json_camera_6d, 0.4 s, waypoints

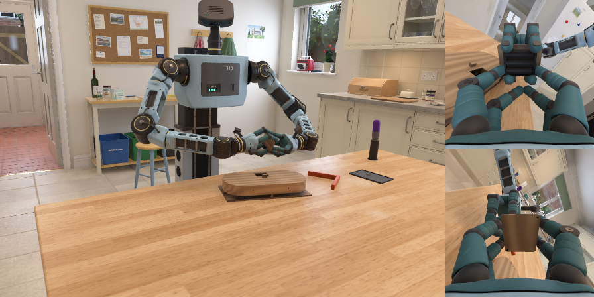R 188 -29 1372, 87 -11 48, 26 -73 -64, 33, tips 19 -23 130, 19 26 131, -19 26 131, -19 -24 131. L 186 -8 1392, -86 11 -50, -43 -68 59, 44, tips 18 30 131, 19 -30 131, -19 0 128, -19 14 129. Base. Camera 1228, 2 -97 -25
{"right": {"position": [0.188, -0.029, 1.372], "rotation": [-0.423, -0.677, 0.602, 0.259, -0.727, -0.635], "gripper": 0.033, "thumb": [0.019, -0.023, 0.130], "index": [0.019, 0.026, 0.131], "middle": [-0.019, 0.026, 0.131], "ring": [-0.019, -0.024, 0.131]}, "left": {"position": [0.186, -0.008, 1.392], "rotation": [0.275, -0.725, -0.631, -0.428, -0.680, 0.595], "gripper": 0.044, "thumb": [0.018, 0.030, 0.131], "index": [0.019, -0.030, 0.131], "middle": [-0.019, 0.000, 0.128], "ring": [-0.019, 0.014, 0.129]}, "base": [0.000, 0.000, 0.000]}

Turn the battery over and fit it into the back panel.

{"right": {"position": [0.188, -0.029, 1.372], "rotation": [-0.423, -0.677, 0.602, 0.260, -0.727, -0.635], "gripper": 0.018, "thumb": [0.019, -0.011, 0.127], "index": [0.019, 0.007, 0.125], "middle": [-0.019, 0.008, 0.125], "ring": [-0.019, -0.005, 0.124]}, "left": {"position": [0.187, -0.008, 1.392], "rotation": [0.276, -0.725, -0.631, -0.429, -0.680, 0.594], "gripper": 0.072, "thumb": [0.018, 0.043, 0.131], "index": [0.019, -0.042, 0.131], "middle": [-0.019, -0.037, 0.131], "ring": [-0.019, 0.038, 0.131]}, "base": [0.000, 0.000, 0.000]}
